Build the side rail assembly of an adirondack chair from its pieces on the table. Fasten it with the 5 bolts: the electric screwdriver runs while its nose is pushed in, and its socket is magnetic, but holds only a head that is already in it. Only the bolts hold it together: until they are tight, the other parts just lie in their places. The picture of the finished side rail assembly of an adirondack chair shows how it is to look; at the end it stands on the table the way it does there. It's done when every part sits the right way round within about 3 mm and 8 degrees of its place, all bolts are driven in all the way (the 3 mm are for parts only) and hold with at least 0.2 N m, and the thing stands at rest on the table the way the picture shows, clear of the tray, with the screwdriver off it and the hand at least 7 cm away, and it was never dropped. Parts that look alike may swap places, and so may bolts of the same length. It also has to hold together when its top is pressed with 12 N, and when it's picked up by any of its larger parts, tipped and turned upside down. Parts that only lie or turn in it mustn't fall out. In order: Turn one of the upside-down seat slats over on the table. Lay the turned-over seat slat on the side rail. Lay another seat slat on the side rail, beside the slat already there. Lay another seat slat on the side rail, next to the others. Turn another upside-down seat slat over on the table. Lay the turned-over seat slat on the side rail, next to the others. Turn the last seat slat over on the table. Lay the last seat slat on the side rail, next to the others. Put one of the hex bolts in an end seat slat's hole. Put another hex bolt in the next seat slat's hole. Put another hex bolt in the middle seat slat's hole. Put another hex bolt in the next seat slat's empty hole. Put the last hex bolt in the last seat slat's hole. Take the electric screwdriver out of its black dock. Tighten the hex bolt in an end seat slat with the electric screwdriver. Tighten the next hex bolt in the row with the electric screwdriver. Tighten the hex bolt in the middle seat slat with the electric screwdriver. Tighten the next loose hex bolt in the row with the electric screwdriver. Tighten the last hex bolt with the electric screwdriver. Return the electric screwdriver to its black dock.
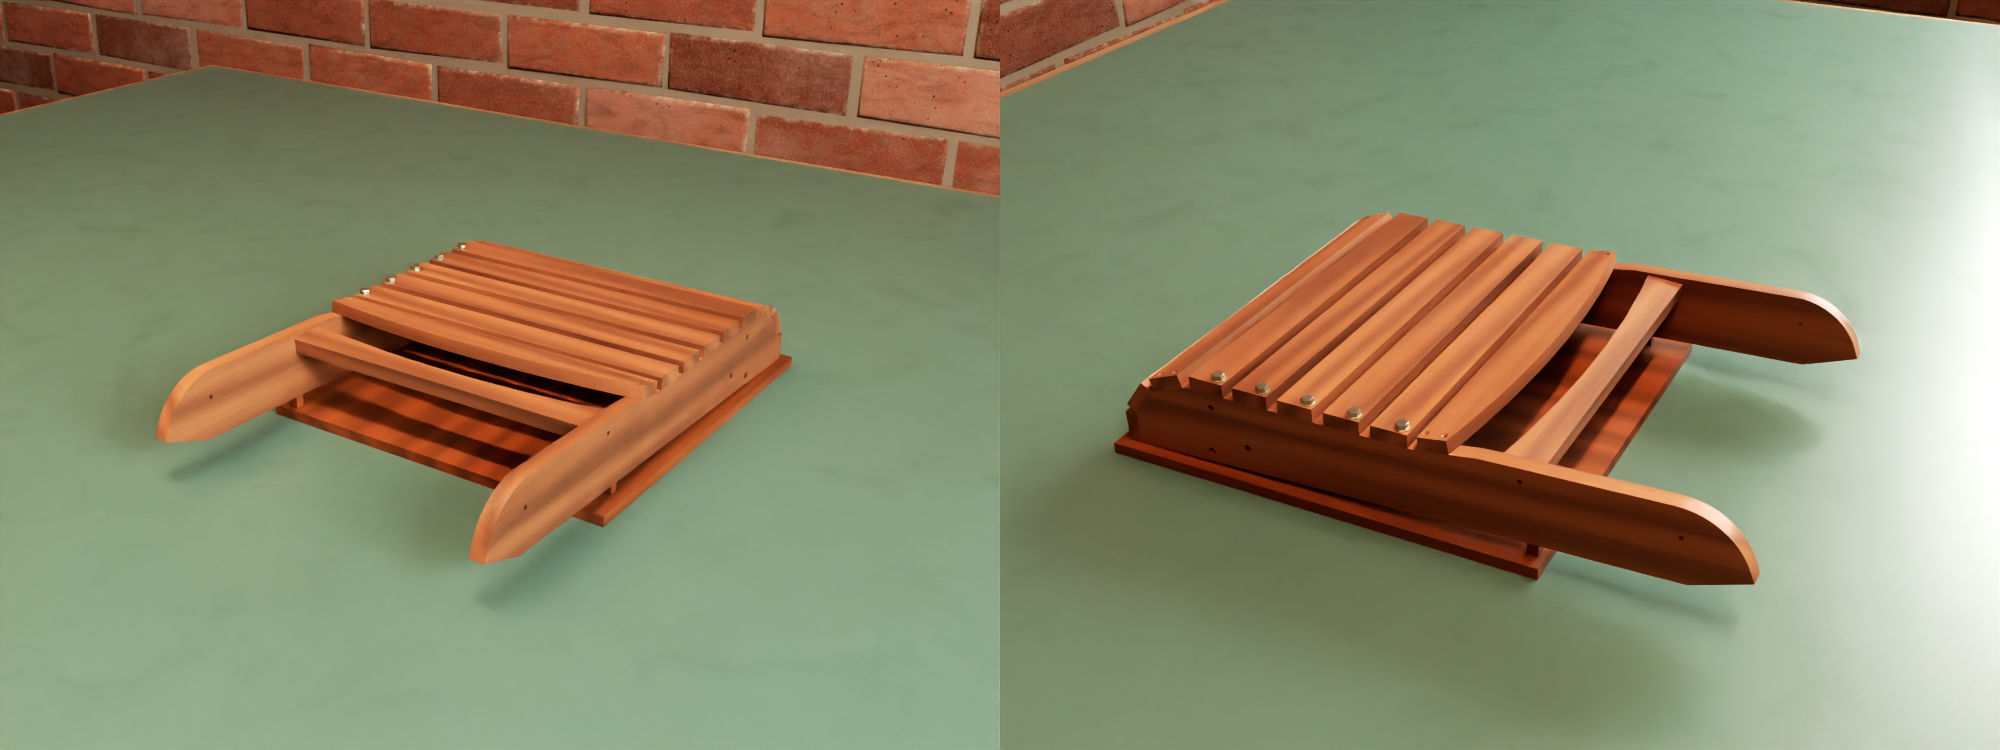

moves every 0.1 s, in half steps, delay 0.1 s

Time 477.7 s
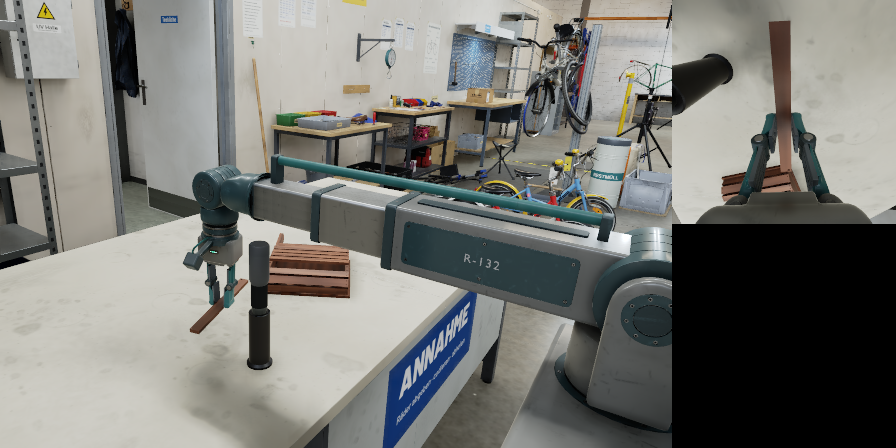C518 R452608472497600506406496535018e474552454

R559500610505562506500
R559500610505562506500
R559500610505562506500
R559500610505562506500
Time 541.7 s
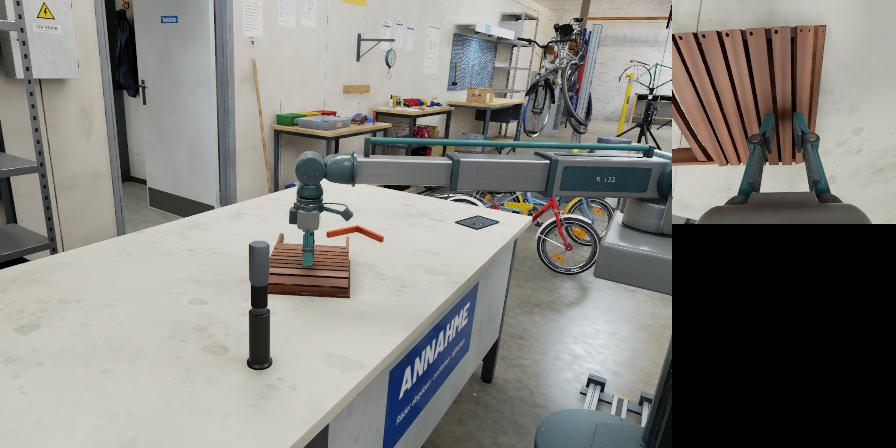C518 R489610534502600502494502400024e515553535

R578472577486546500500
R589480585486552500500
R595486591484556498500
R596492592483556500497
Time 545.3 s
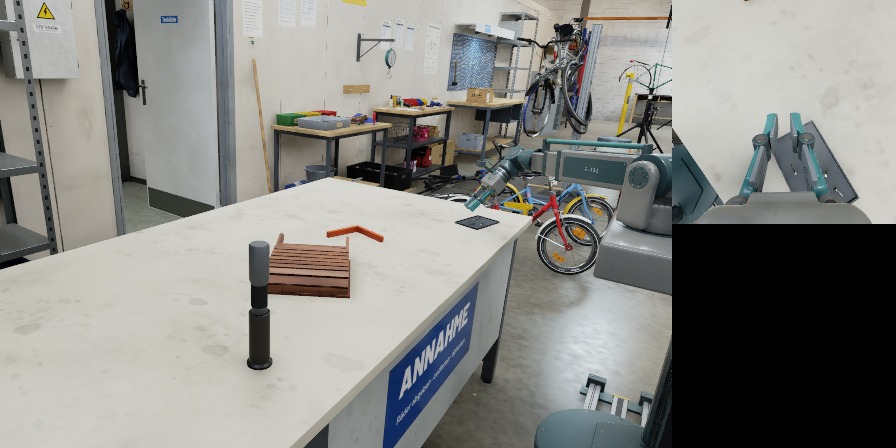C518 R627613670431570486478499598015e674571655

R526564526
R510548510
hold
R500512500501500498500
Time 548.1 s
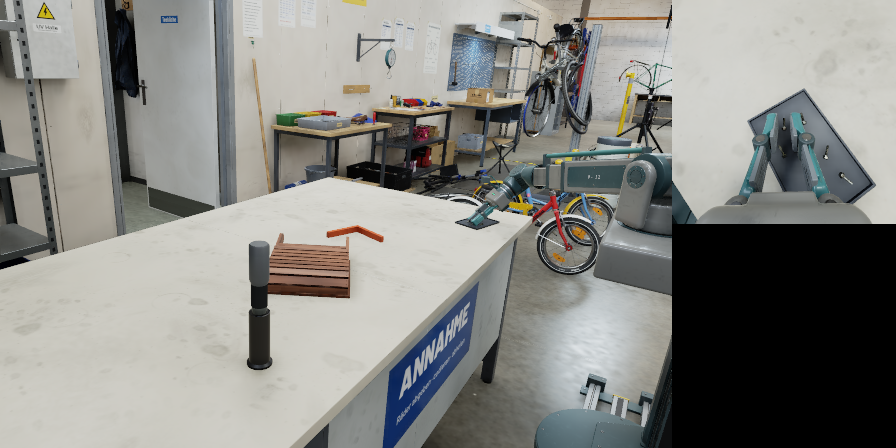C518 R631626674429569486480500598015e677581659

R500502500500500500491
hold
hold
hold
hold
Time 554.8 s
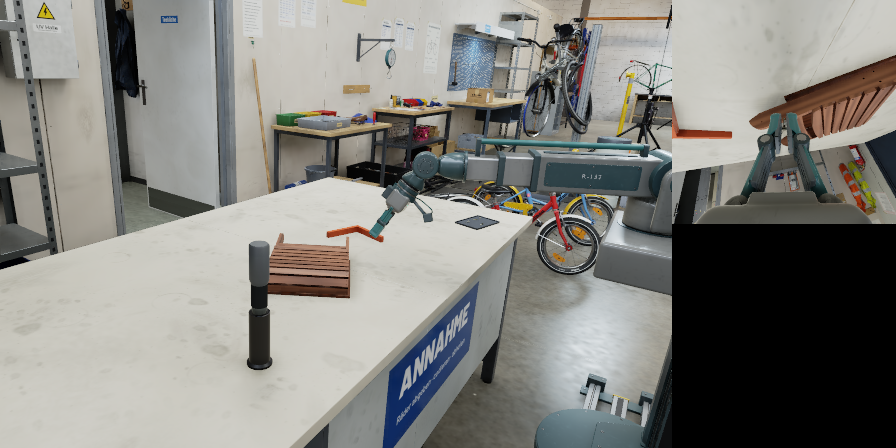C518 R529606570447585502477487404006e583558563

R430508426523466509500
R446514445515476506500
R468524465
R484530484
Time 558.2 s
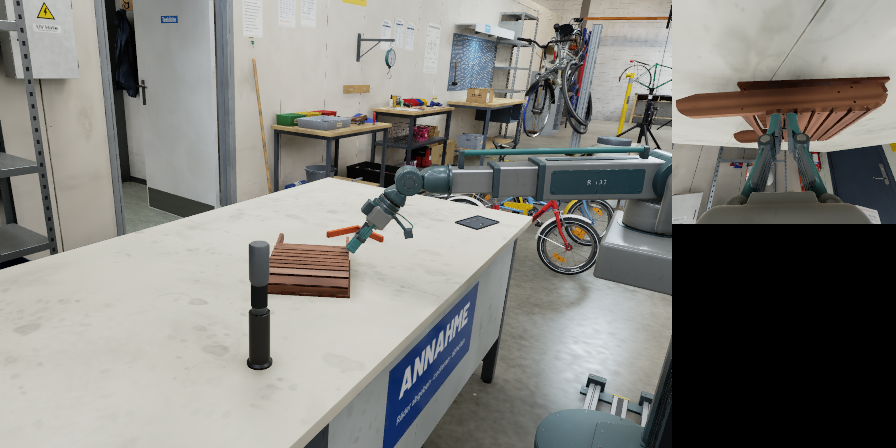C518 R517612557443582503497501400006e574564554

R500506500
R500506500
R501506498
hold
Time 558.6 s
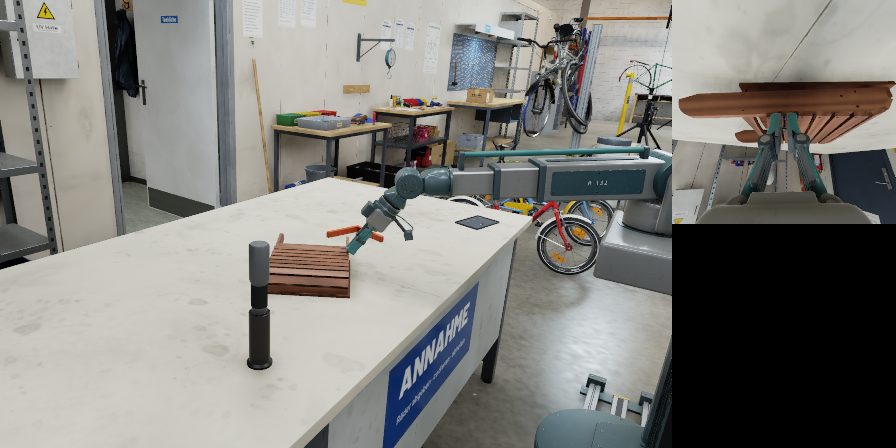C518 R517613557443582506496504400006e574565552

hold
hold
R502500501
hold
R500500503
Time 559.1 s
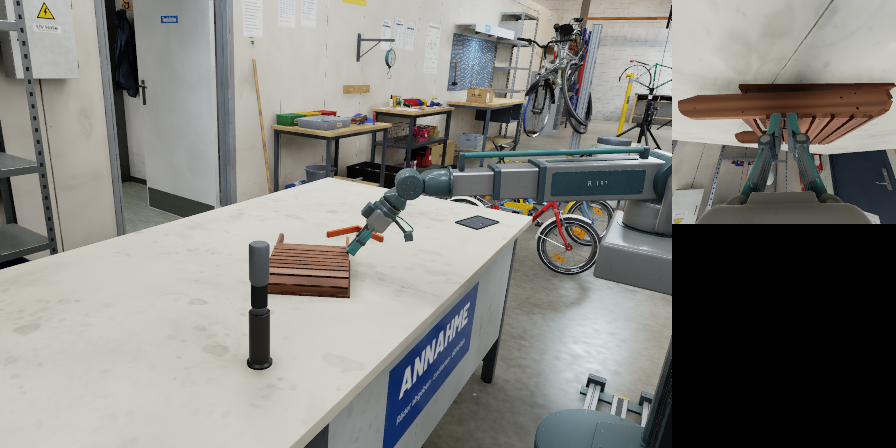C518 R517613557443582506496504400006e574565552

R499500502
R497500500
hold
R498500499
R501502498
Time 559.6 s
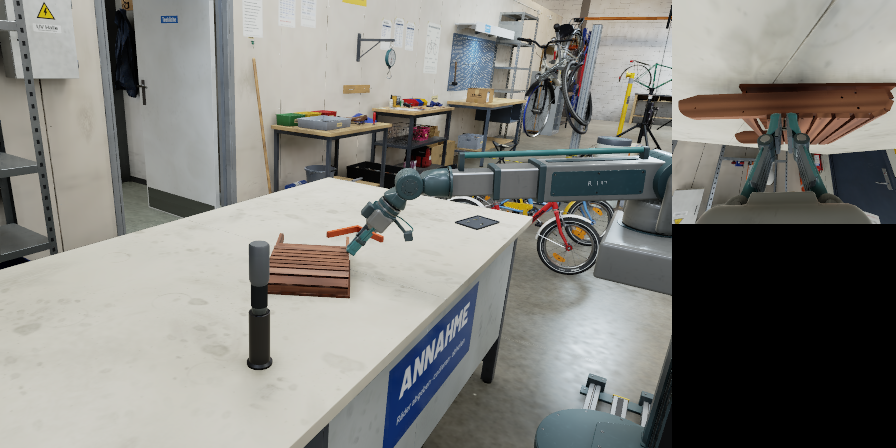C518 R517613557443582506496504400006e574565552

R501504498
R500506500
R500506500
R500506500
R500506500
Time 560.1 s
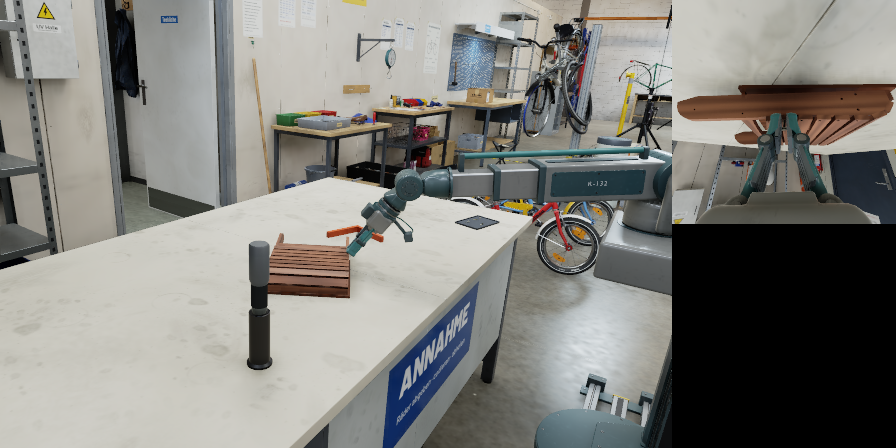C518 R517614557443582506496504400006e574566552

hold
hold
hold
hold
hold
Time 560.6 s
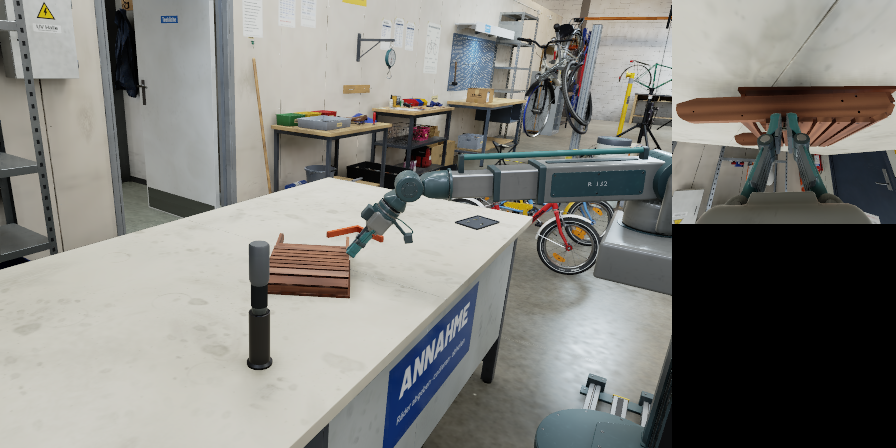C518 R517615557443582506496504400006e574567552

hold
R500500500500500500505
hold
hold
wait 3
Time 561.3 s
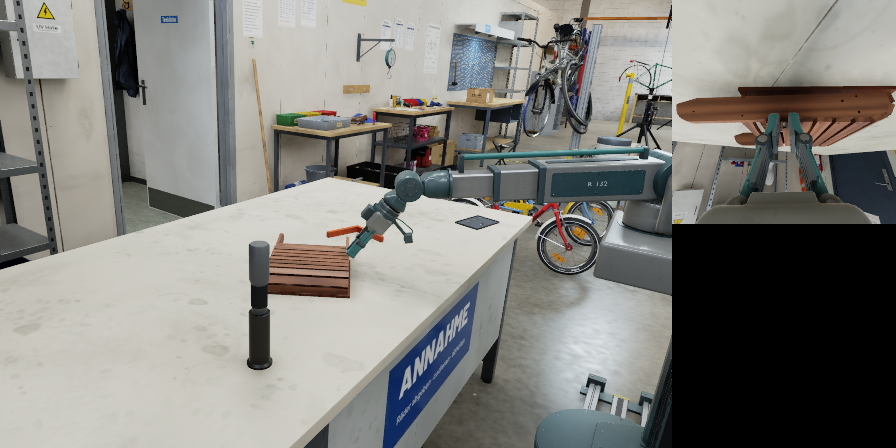C518 R517615557443582506496504400011e574567552

hold
hold
hold
hold
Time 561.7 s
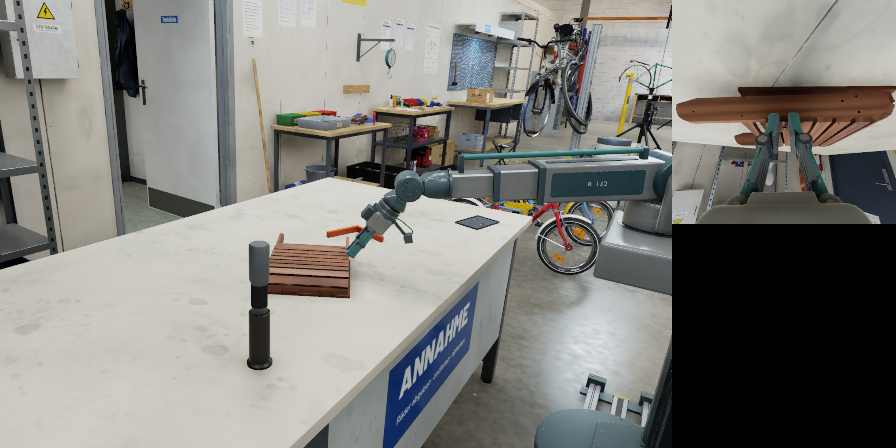C518 R517615557443582506496504400011e574567552

hold
hold
hold
hold
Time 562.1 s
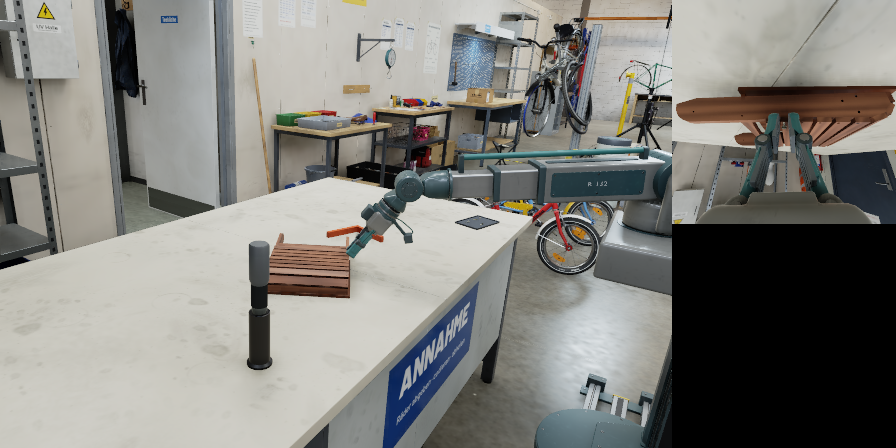C518 R517615557443582506496504400011e574567552

hold
hold
hold
hold
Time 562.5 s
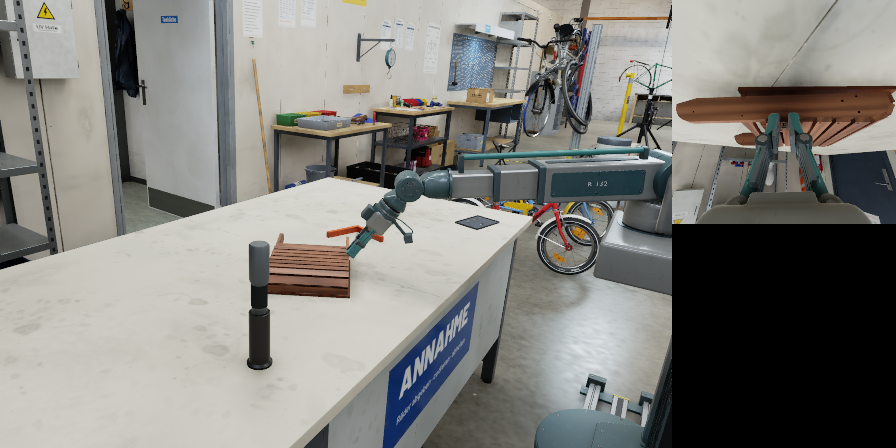C518 R517615557443582506496504400011e574567552

hold
hold
hold
hold
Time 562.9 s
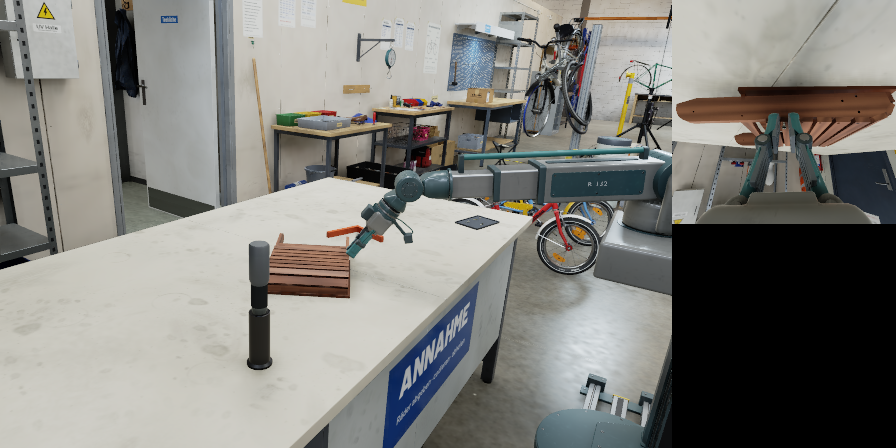C518 R517615557443582506496504400011e574567552

hold
hold
hold
hold
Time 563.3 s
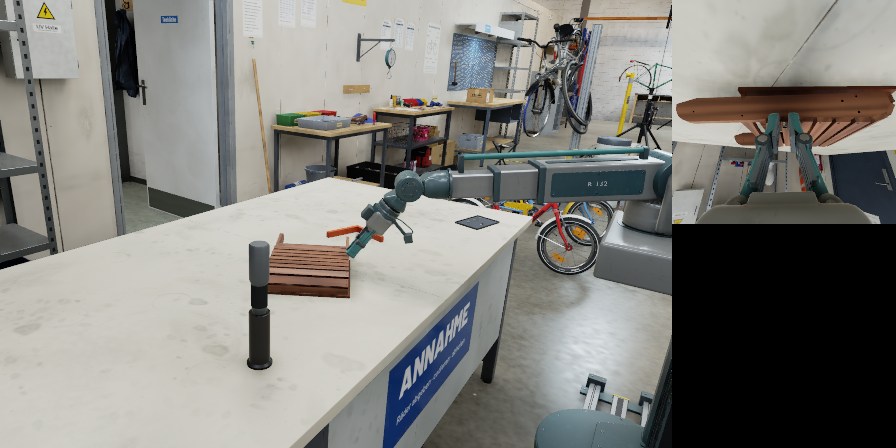C518 R517615557443582506496504400011e574567552

hold
hold
hold
hold
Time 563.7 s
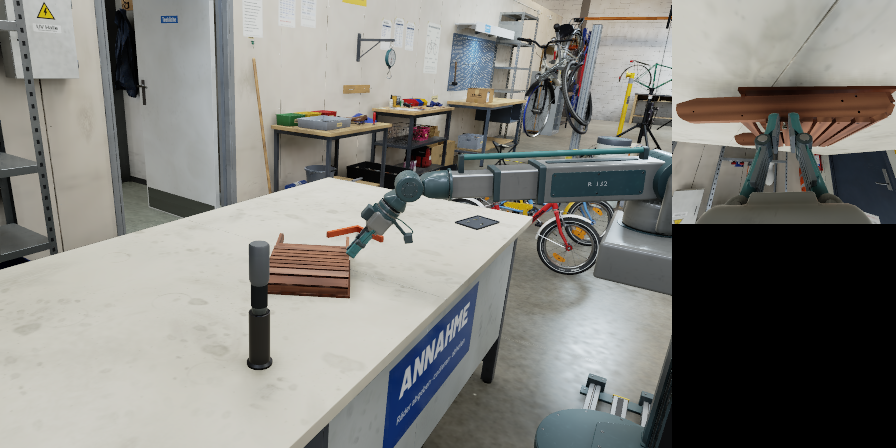C518 R517615557443582506496504400011e574567552

hold
hold
hold
hold
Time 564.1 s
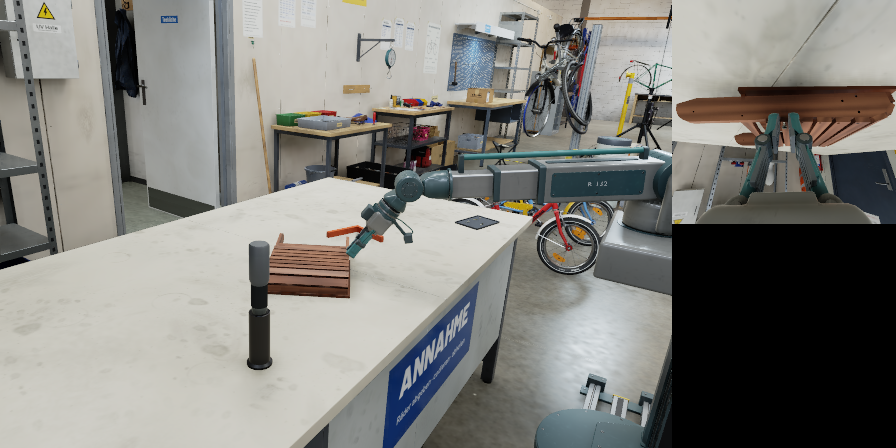C518 R517615557443582506496504400011e574567552

hold
hold
hold
hold
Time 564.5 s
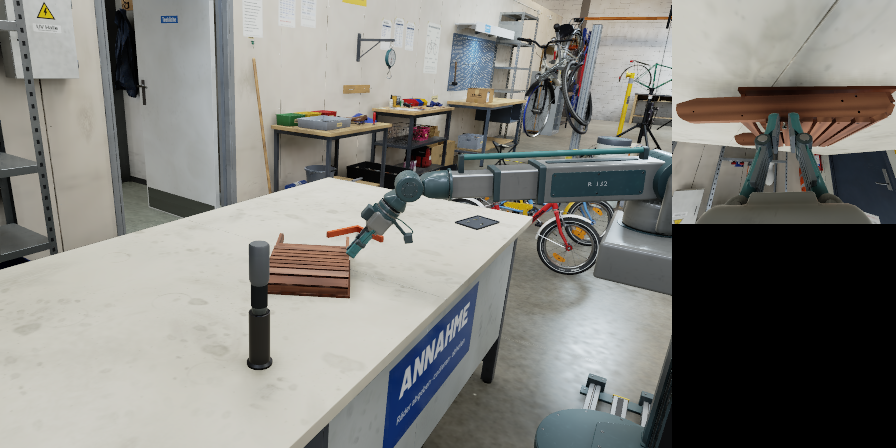C518 R517615557443582506496504400011e574567552

hold
hold
hold
hold
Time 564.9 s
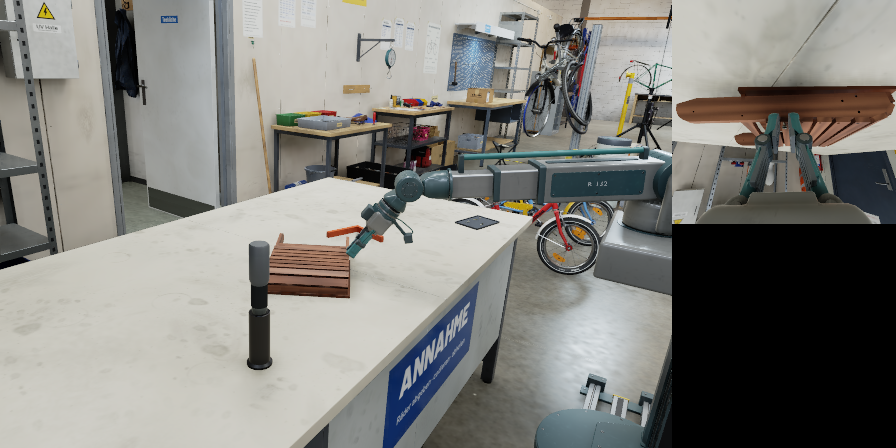C518 R517615557443582506496504400011e574567552

hold
hold
hold
hold
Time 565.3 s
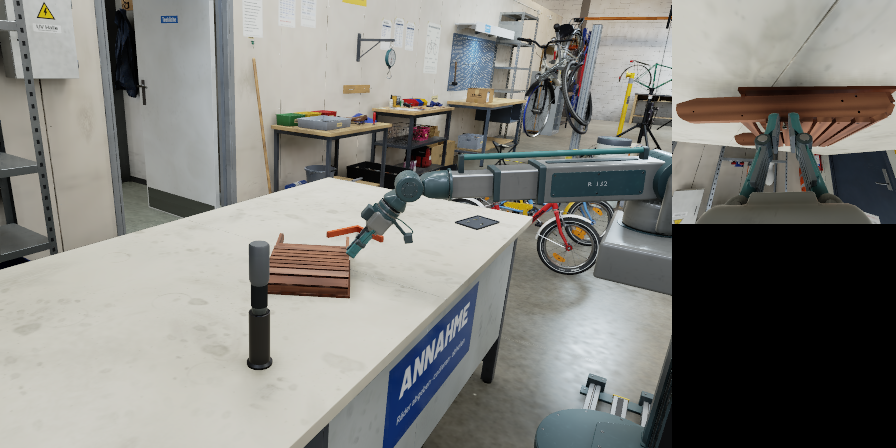C518 R517615557443582506496504400011e574567552

hold
hold
hold
hold
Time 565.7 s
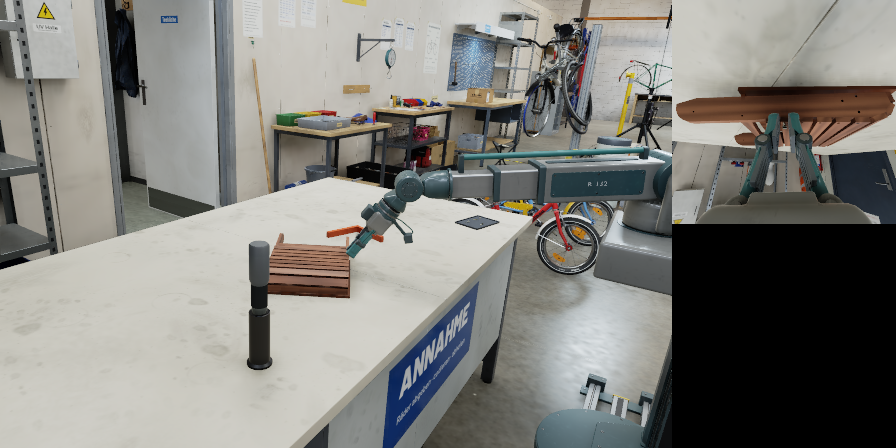C518 R517615557443582506496504400011e574567552

hold
hold
hold
hold
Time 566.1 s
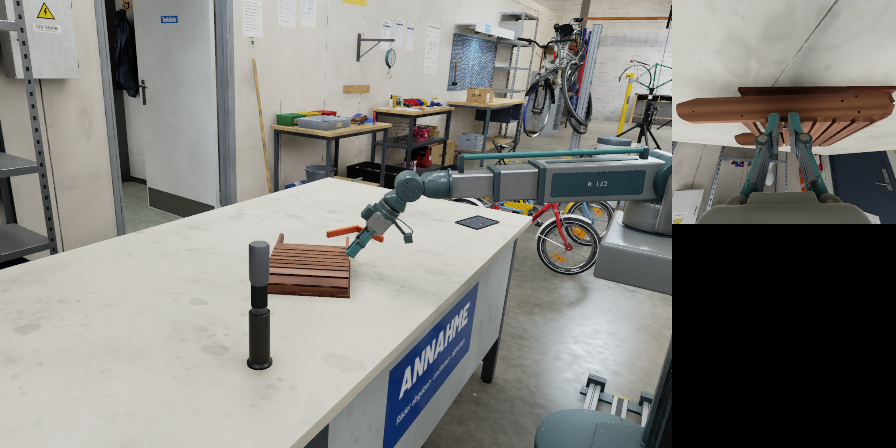C518 R517615557443582506496504400011e574567552

hold
hold
hold
hold
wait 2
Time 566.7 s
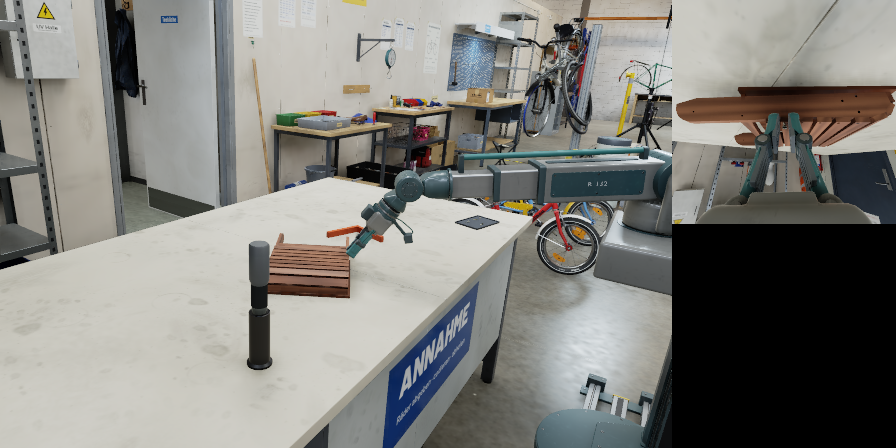C518 R517615557443582506496504400011e574567552

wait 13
R502498501
R503484502498502499500
R509472509496506499504
R526470528488518496500
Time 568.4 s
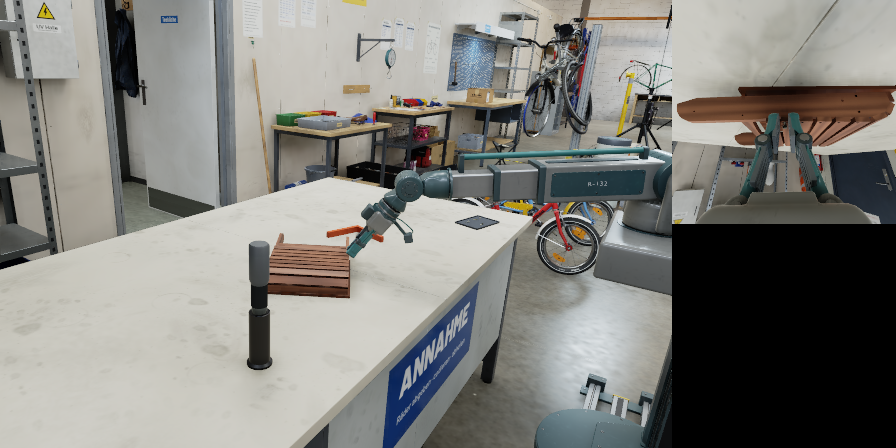C518 R517614558444582506496504400011e575565553

R546476552479532492500
R565484575471544489500
R577492586466552489500
R582496592464556489500
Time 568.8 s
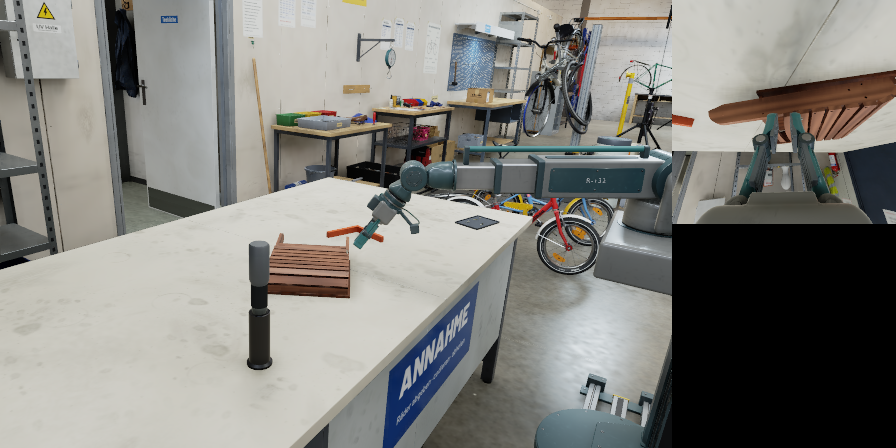C518 R525610566448585505478492403015e581560561

R586498593462558488500
R585500594461558490503
R585500594463558491503
R584500596463558491503
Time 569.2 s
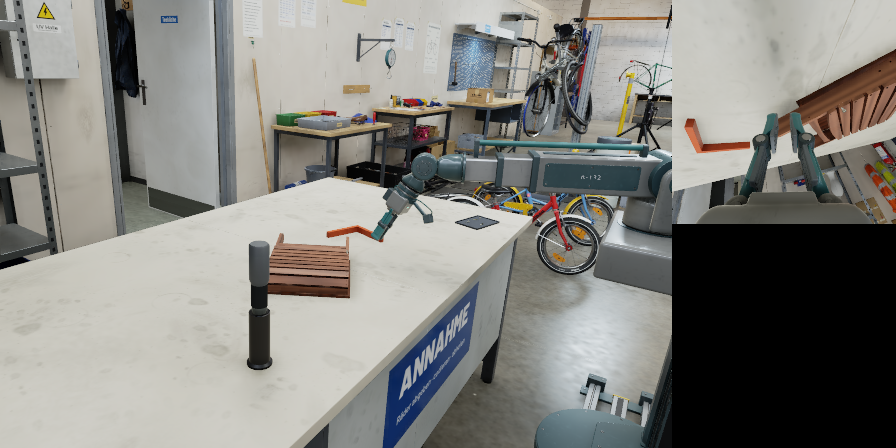C518 R539609582455589502447475419016e591558576

R587500595463558491496
R585502594463558491500
R586502593461556492500
R586502593463556494500
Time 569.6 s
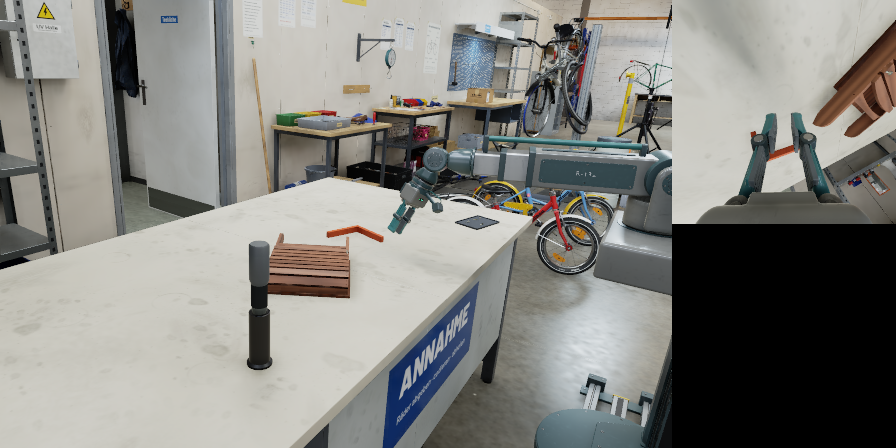C518 R553609597459591497423463448015e601558591

R585502594463556494500
R585500594463556494500
R584500596462556495500
R587500595462556495500
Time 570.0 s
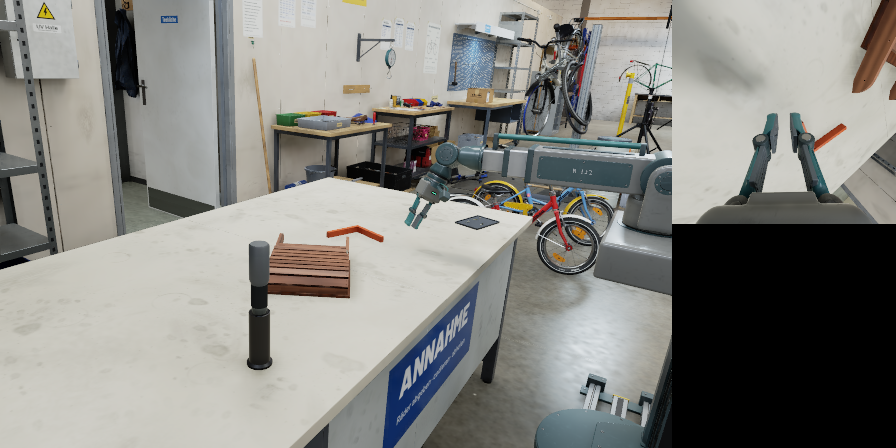C518 R567609613459591489411458484015e613558606

R587500595461556497500
R587500598461554497500
R587500598462554498500
R587500598462552498500
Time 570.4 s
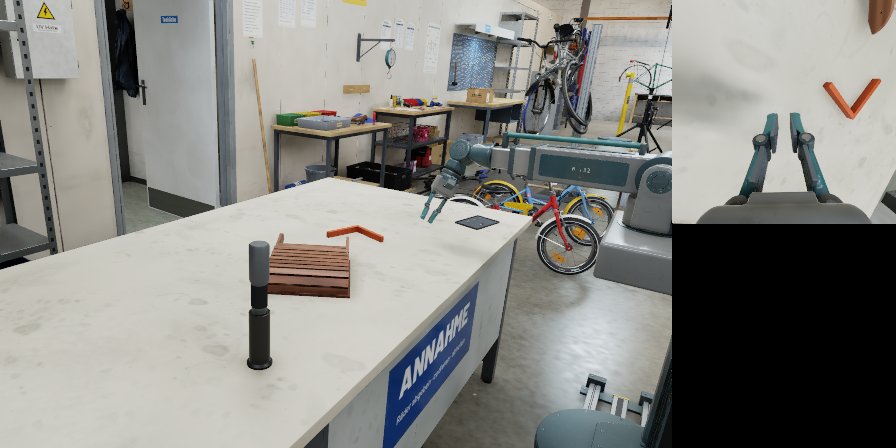C518 R582609629456588482411460522015e626559623

R587498598462552498500
R586498600461552500500
R588500601461552500500
R589502599462550502500
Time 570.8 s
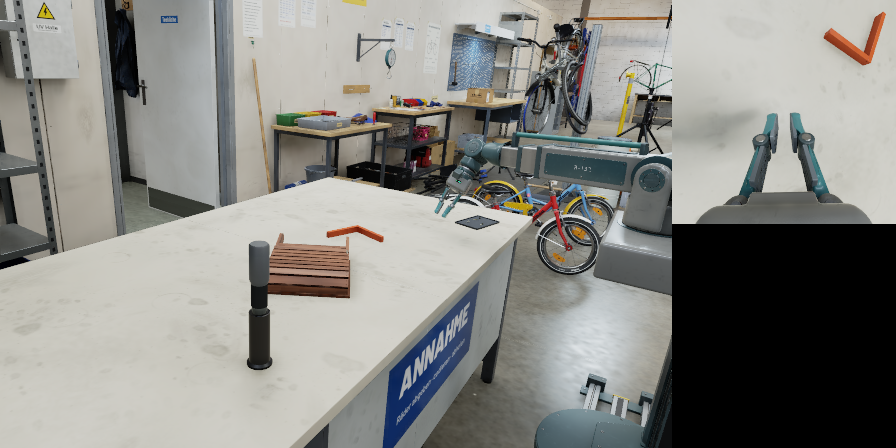C518 R594609643451584478421468552015e637560635

R591506600462548502500
R591510600462548502500
R590516602463546504500
R588522601465544505500
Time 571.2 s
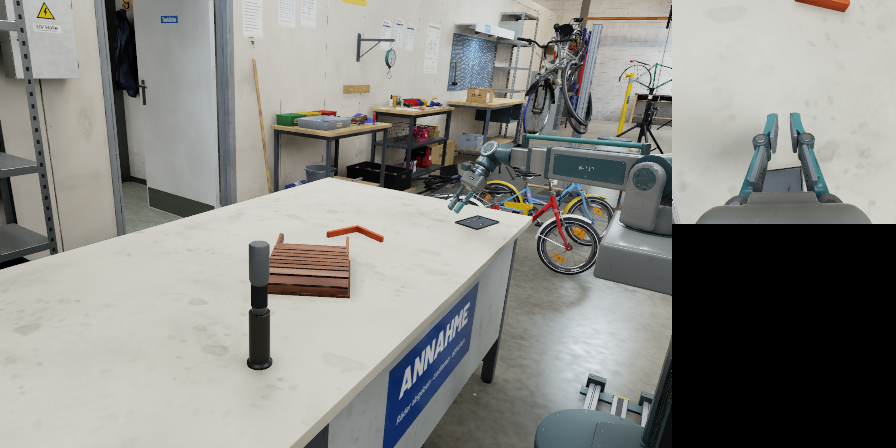C518 R611610661442577474442484580015e656565655

R583532598468540504500
R573544583473530503500
R557552565482520502500
R536554540
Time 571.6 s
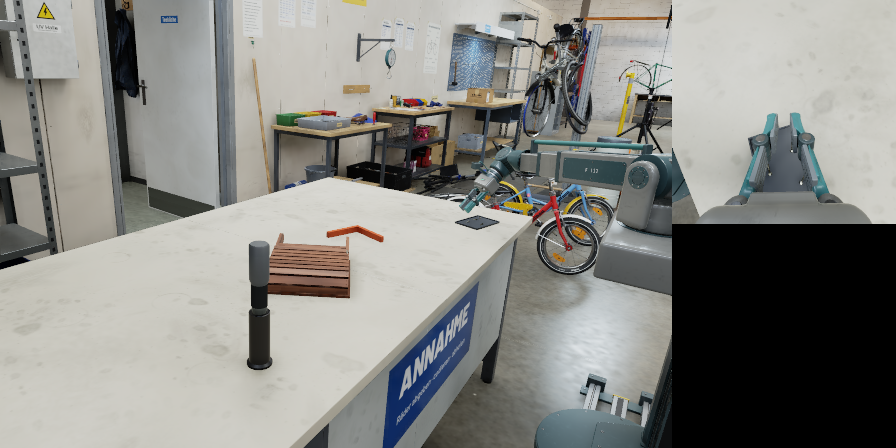C518 R624616677434571474461498592015e670573669

R518548520
R507534507500502500500
hold
hold
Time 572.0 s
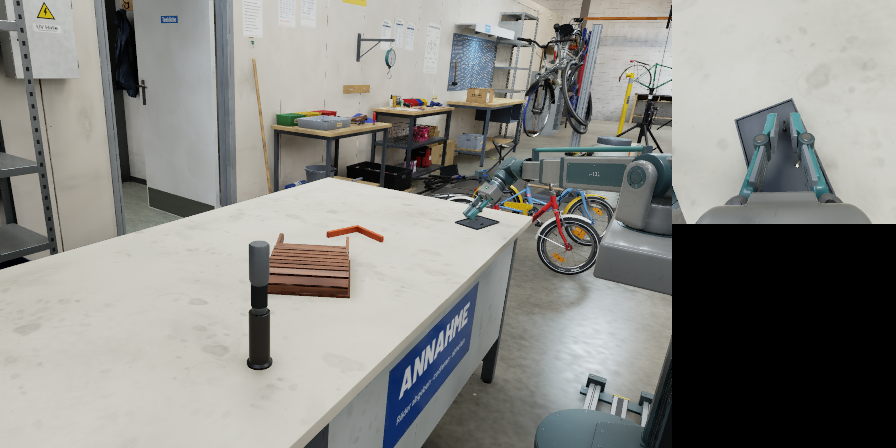C518 R628623680433570474464500593015e672579671

hold
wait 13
R500502500
R500504500498500499500
R500508500
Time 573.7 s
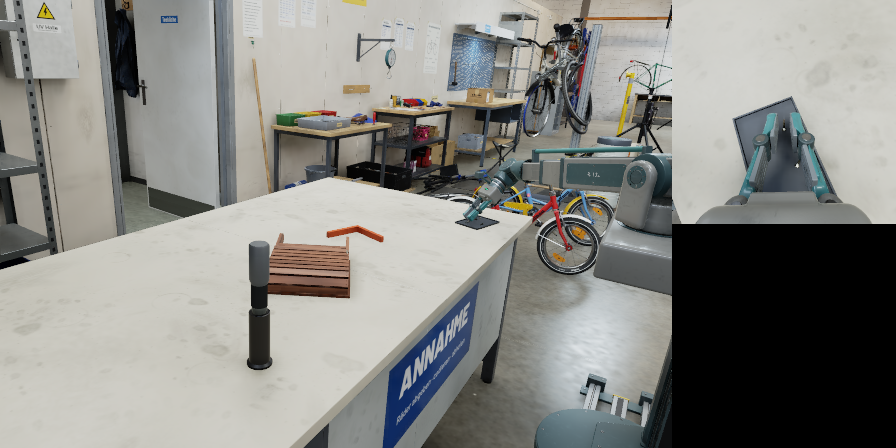C518 R628623680433570474464500593015e672579671

R500512500
R500512500
R500510500
R500506500
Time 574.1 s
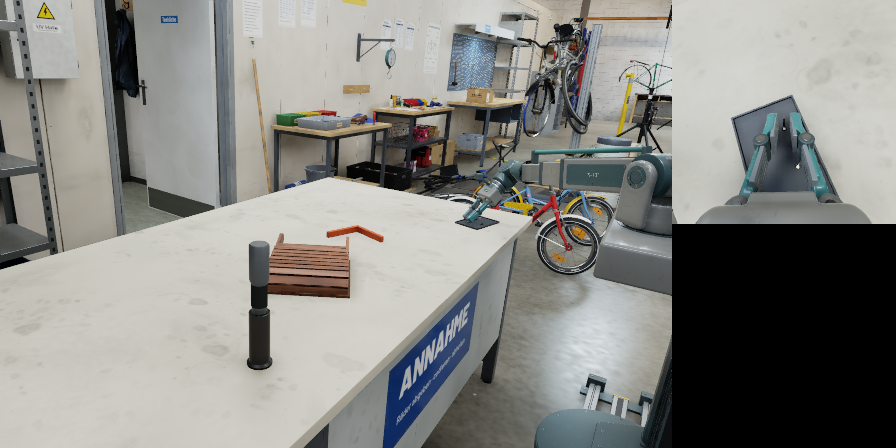C518 R628625680434570474464501593015e672581672

R500504500
R500502500500500500491
hold
hold
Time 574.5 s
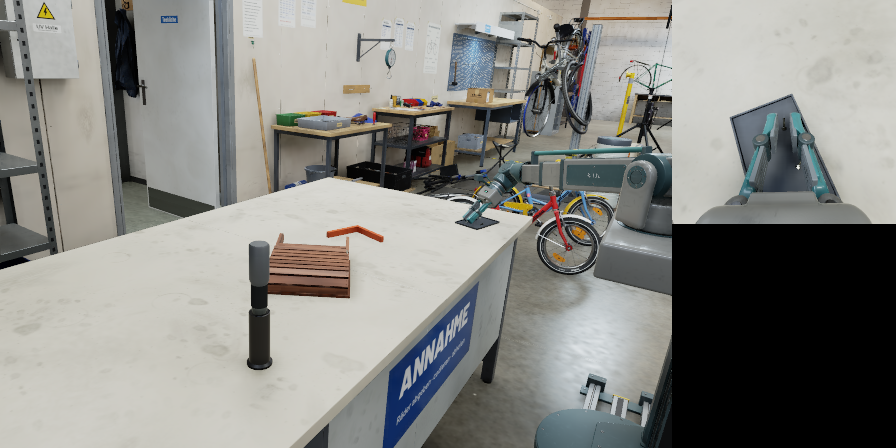C518 R628626680433570474464501593012e672581672

hold
hold
R500502500500500500497
hold
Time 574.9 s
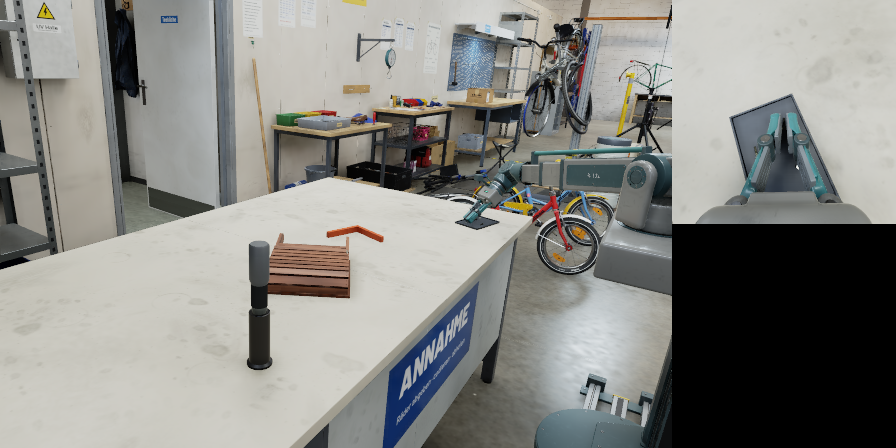C518 R628626680433570474464501593006e672581672

hold
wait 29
R500500500
R498482496
R495458494503498500500
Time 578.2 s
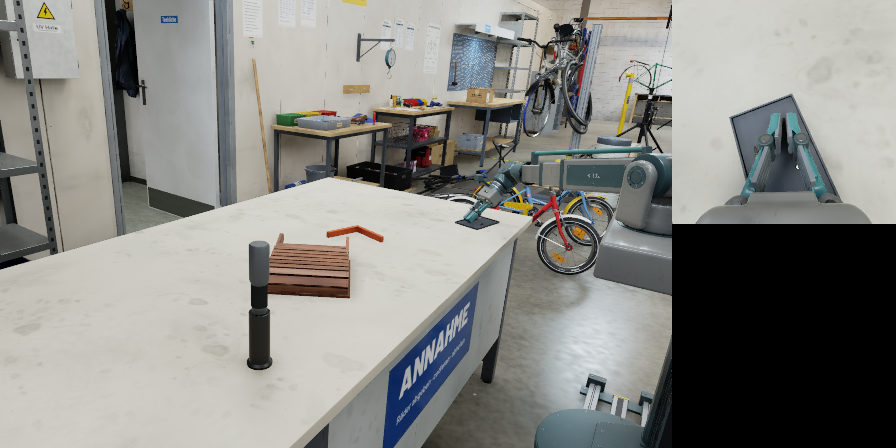C518 R628625680433570474464501593006e672581671

R480436473510488497500
R461426451520478497500
R442432430528466495500
R431442414532460496500
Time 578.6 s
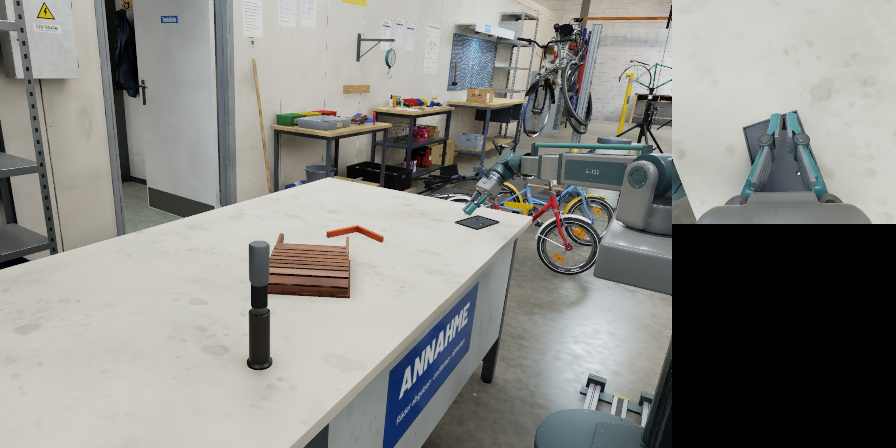C518 R622614674437573474454493589006e666569665

R424456410537456496500
R421466408538454498500
R420476405537452499500
R419480404537450499500
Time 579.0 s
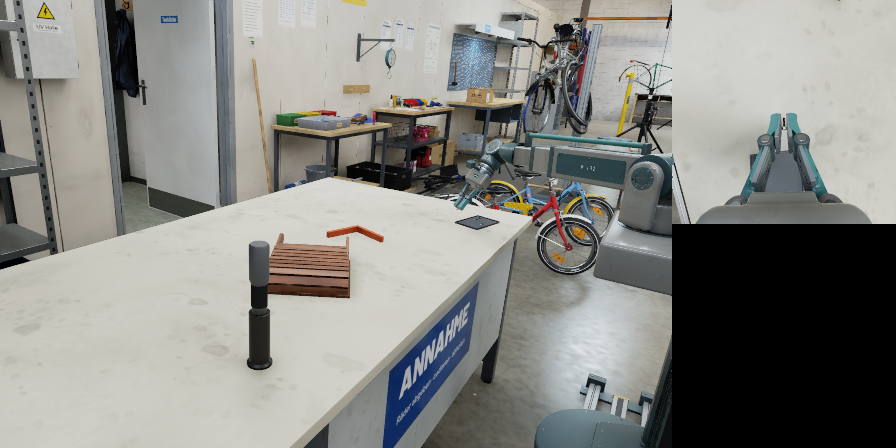C518 R610608659446580475433477571006e651561650

R419488404537450499500
R419492404538450502500
R419496404538450502500
R419498404538450502500
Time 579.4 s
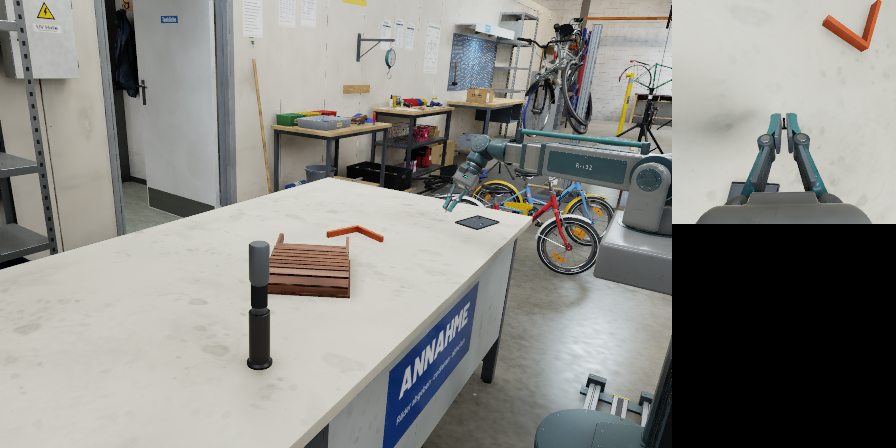C518 R596606643453586479417465543006e638557635

R419498404537448504500
R419500404537448504500
R419500404535448505500
R419500404535448505500
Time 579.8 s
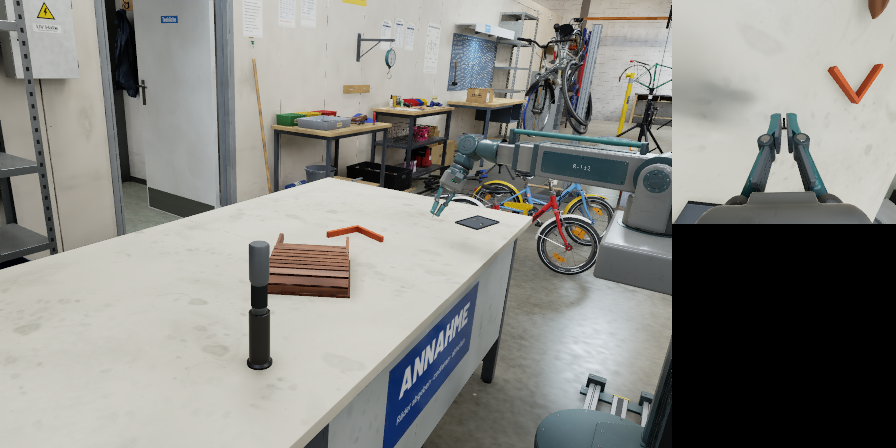C518 R582606627457589484410458508006e625556619

R420500405535448505500
R420500405535448505500
R419500404535448505500
R418500401534448507500
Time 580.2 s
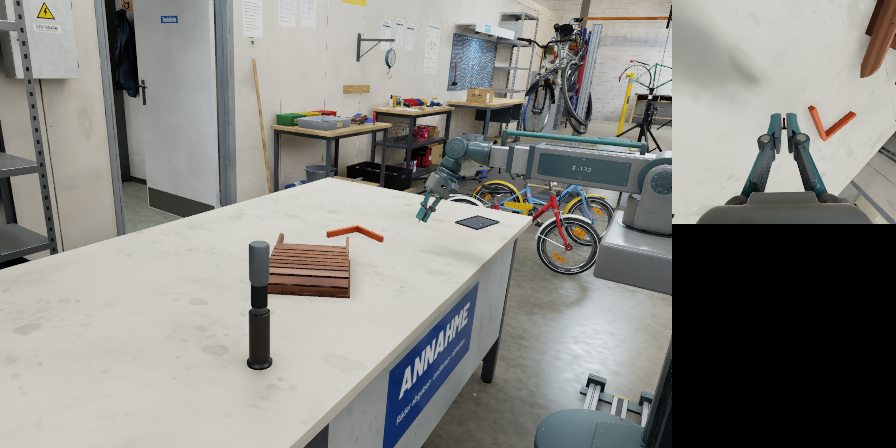C518 R569606611459591490414458472006e614555603

R417500402536448508500
R417498402535446510500
R419498404535446510500
R419498404535446510500
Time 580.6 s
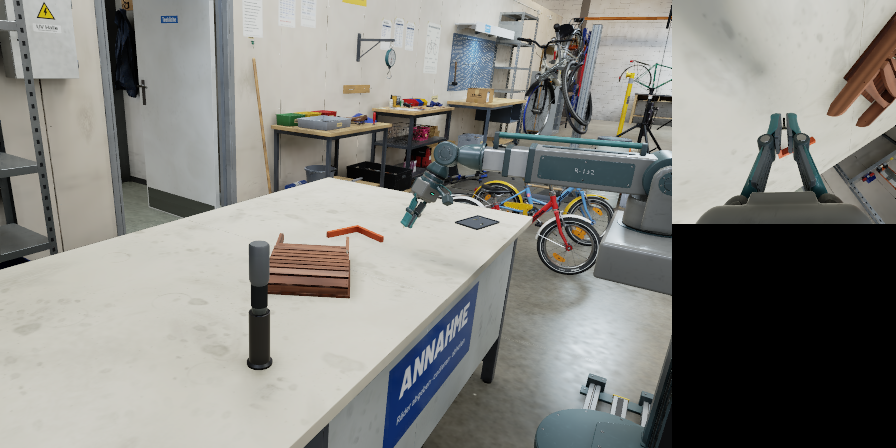C518 R555606596457590496429464440006e603555587

R419500404535448510500
R417498402534448511500
R417498402534448511500
R415498401534448511500
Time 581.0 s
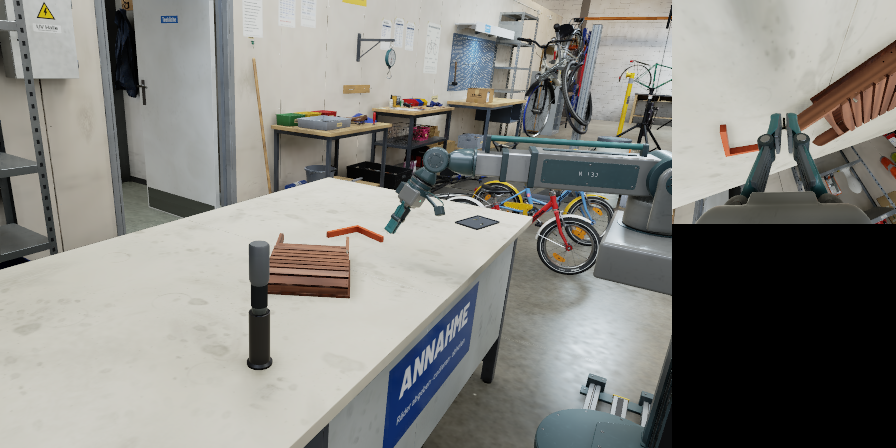C518 R541606580453588501453475416006e593556573

R415500401532450513500
R415500401531450512500
R419502404528454512500
R422504409526456511500
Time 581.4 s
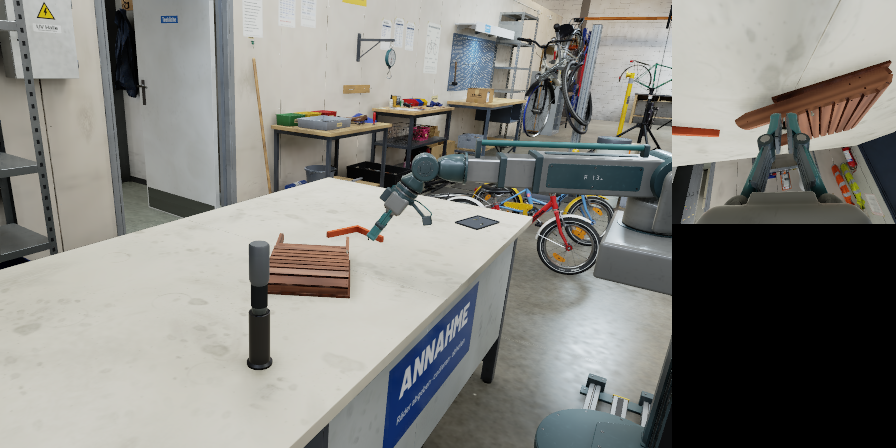C518 R527606564446584502480490403006e583558559

R433508421522466511500
R444512436514476508500
R464520457508486506500
R481530479
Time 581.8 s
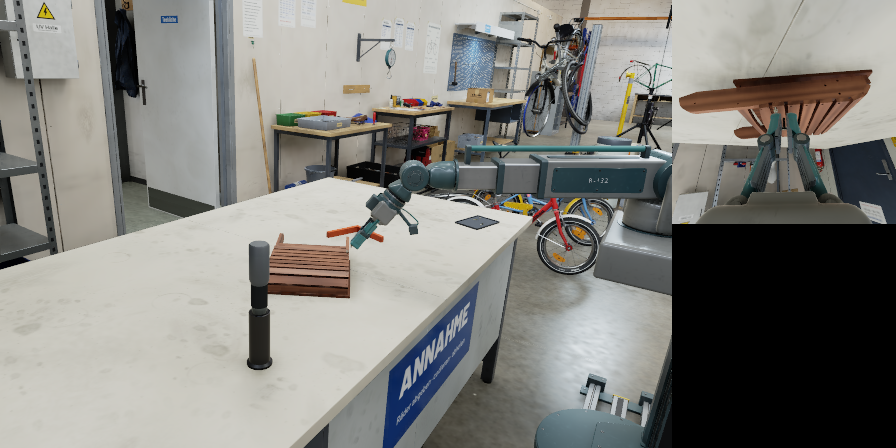C518 R518608553443582502495499400006e577560551

R493528493502498501500
hold
hold
hold
